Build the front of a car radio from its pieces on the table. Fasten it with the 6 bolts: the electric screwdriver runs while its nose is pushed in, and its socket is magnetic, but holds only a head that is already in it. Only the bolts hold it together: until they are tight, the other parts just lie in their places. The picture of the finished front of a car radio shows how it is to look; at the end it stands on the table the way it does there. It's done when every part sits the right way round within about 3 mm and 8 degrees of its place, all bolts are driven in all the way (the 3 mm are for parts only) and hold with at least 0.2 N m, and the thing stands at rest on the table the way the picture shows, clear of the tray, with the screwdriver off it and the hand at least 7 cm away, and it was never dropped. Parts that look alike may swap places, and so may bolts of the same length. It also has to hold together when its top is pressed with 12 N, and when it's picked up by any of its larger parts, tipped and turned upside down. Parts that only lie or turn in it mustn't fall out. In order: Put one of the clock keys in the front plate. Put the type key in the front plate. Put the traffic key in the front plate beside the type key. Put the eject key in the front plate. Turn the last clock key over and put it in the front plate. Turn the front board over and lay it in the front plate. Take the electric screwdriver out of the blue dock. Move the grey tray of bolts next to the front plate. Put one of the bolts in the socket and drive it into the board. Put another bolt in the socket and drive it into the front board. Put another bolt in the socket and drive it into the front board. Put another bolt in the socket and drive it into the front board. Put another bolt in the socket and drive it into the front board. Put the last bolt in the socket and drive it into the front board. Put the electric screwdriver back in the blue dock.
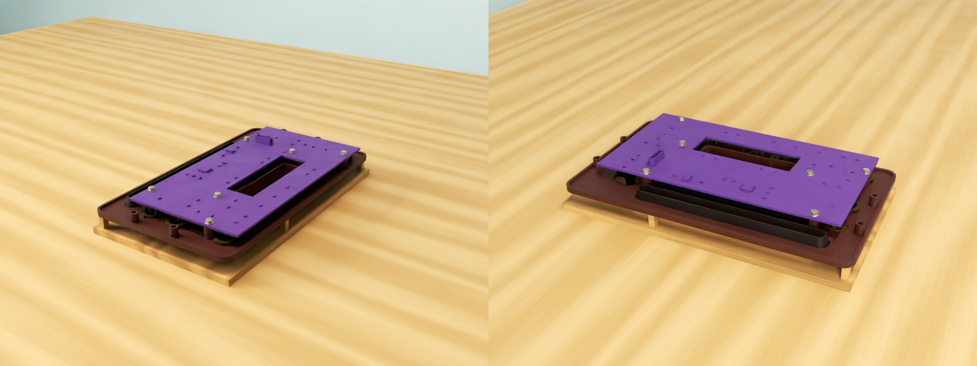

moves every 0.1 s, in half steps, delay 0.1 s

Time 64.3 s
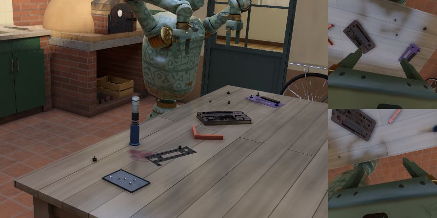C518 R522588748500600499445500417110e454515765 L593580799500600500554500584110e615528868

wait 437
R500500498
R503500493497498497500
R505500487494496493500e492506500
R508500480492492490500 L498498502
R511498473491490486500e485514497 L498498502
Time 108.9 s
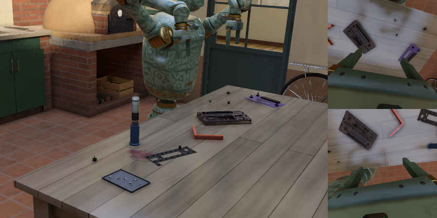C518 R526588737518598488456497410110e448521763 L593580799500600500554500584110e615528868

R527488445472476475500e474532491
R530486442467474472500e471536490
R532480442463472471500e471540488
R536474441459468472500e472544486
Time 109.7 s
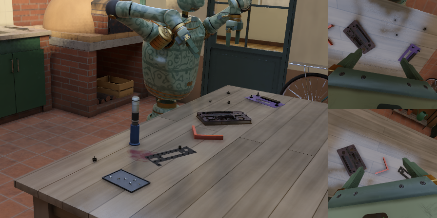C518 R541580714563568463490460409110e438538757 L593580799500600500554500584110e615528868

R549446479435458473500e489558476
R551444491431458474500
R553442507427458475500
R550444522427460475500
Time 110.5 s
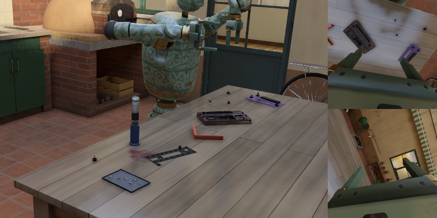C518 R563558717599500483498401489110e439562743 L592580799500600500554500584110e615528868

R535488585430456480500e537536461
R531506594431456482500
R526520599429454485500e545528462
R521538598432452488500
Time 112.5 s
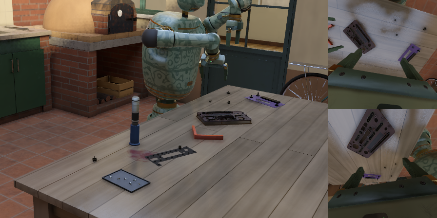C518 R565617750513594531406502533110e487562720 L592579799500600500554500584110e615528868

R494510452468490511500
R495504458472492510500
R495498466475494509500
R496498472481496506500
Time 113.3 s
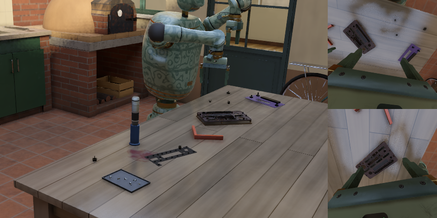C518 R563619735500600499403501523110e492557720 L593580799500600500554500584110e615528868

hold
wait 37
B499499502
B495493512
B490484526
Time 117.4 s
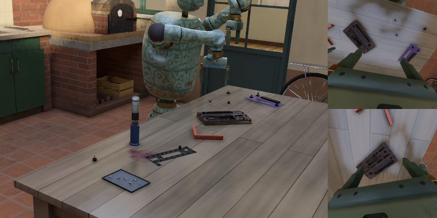C518 R563619736500600499403500523110e493557720 L593580800500600500553500585110e614528869

B485476539
B482471547
B481468551
B481469551
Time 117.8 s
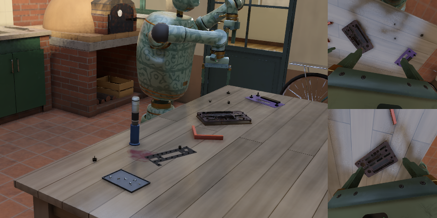C518 R566619737500600499401501512110e497557714 L588580804500600500544500590110e603528875

B483473544
B487480532
B493489518
hold
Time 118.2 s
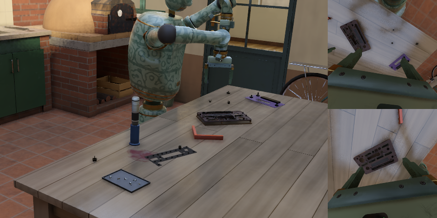C518 R569619739501600499400501499110e504557708 L582579808500600500532500595110e588528881

hold
hold
hold
hold
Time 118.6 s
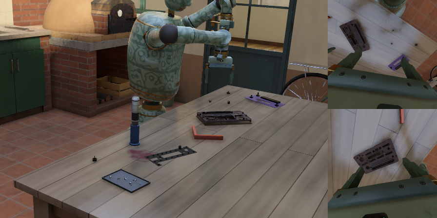C518 R570619740501600499400501498110e505557707 L582580809500600500531500595110e587528881

hold
hold
hold
hold
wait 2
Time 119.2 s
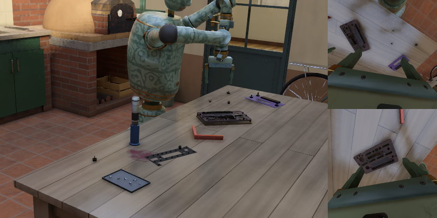C518 R570619739501600499400501498110e505557707 L582580809500600500531500595110e587528881

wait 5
R499500504500502500460 L501498504
R499504515500506500460 L503494514
R501510531500514500460 L509488531
R503516553500526500479 L517482551
R503522571500536500500 L523476569
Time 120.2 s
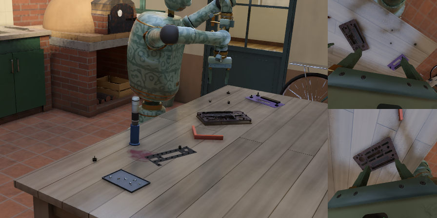C518 R570620744500600499400500507051e509558708 L584578813500600500531500595110e587527888

R504528583500542500500 L524472575
R503530591500546500500 L523476567
R502534594502548500500 L514484546
R503538591502548498500 L506490525
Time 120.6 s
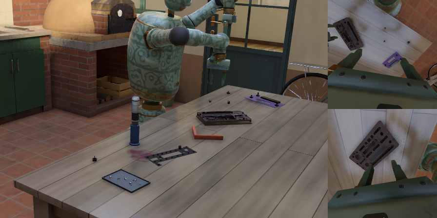C518 R571627763500600498408500539050e523561713 L589573828500600499531501595110e587526901

R503536591502548500500
R504530593502548500500 L500498502
R504530595500548500500
R502532596500548500500
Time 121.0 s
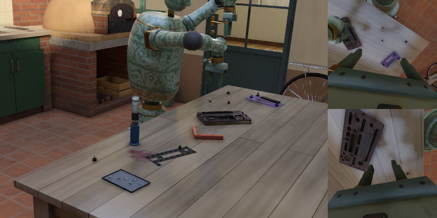C518 R571635784499600499428500570050e540567723 L589572830500600500531500595110e587526902

R504534593502548498500
R504534593502550498500
R504534593500550500500
R504534593500548500500
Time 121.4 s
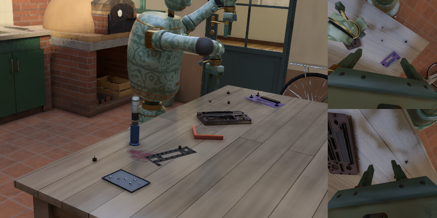C518 R572642805499600499459500591050e553577739 L589572830500600500531500595110e587525902

R506532595502548498500
R505534587502546498500
R504538575500540500500
R504540558500530500500
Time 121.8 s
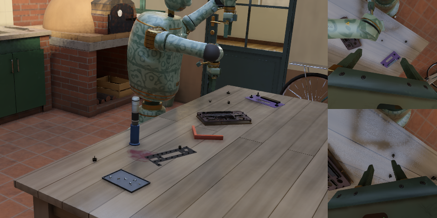C518 R573650825499600500494500600050e561587756 L589572830500600500531500595110e587525902

R504538536502520498500 L498500500
R502530518502510498500
R501520506
R500512500
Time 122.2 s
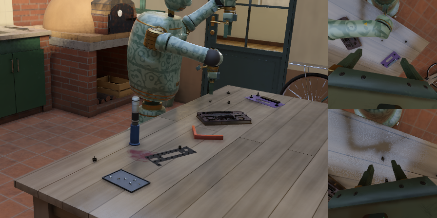C518 R573657832499600500507500600050e561592761 L589572830500600500531500595110e587526902

R500506498500500500500
hold
hold
hold
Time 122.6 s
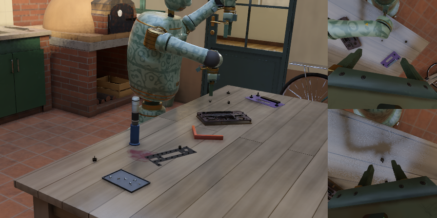C518 R573659832499600500507500600050e561593761 L589572830500600500531500595110e587526902

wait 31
R498500500500500500476
R498506500
R500514502500502500500
R500524500
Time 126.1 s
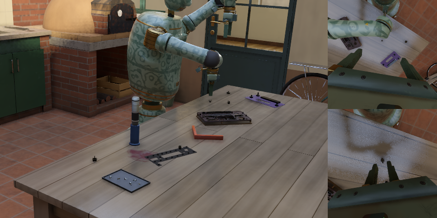C518 R573660832499600500507500600026e561593761 L589572830500600500531500595110e587526902

R500534500500502498500
R500530500500502498500
R500522500
R500514498
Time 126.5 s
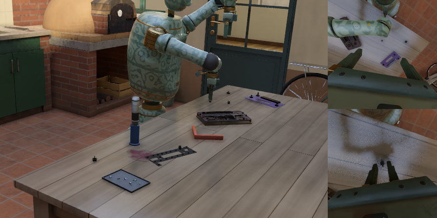C518 R574667832500600500508500600026e560598762 L589572830500600500531500595110e587526902

R500506500
R500502500
R498502500
hold
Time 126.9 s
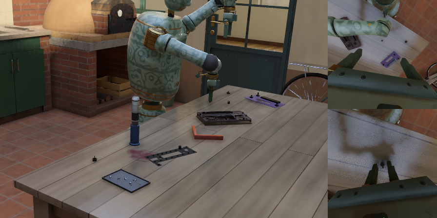C518 R574668832500600500508500600026e560598762 L589572830500600500531500595110e587526902

hold
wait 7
R500500500500500500496
hold
R498498500500500500496
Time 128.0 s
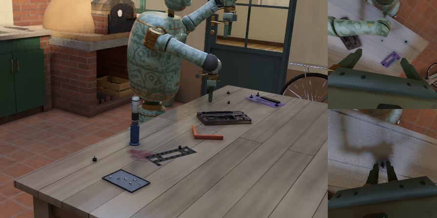C518 R574669832500600500508500600022e560598762 L589572830500600500531500595110e587526902

hold
R500498500500500500496
R500500500
R500500500500500500496
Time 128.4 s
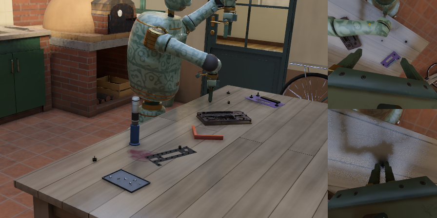C518 R574668832500600500508500600014e560598762 L589572830500600500531500595110e587526902

hold
R498498500500500500497
hold
R500500500500500500497
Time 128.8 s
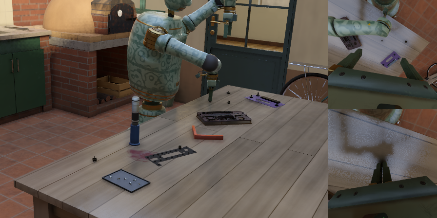C518 R574668832500600500508500600004e560598762 L589572830500600500531500595110e587526902

R500500500
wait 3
R498500500500500500506
hold
hold
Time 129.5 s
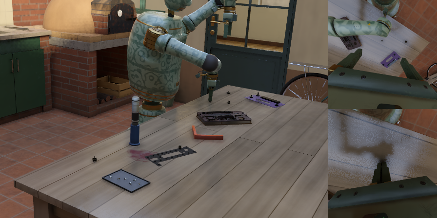C518 R574668832500600500508500600002e560598762 L589572830500600500531500595110e587526902

hold
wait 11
R500496500 L501504504500498500460
R498488500 L502512508500494500460
R500474500 L506528519500486500460
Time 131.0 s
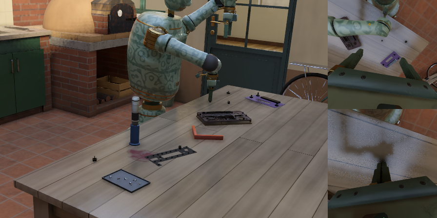C518 R574668832500600500508500600002e560598762 L590572831500600500530500595089e587526902

R502458498 L511546532500476500470
R505452487500492500500 L515562542500466500500
R512454469500480500500 L515574550500460500500
R522466448500468500500 L514578554500460500500
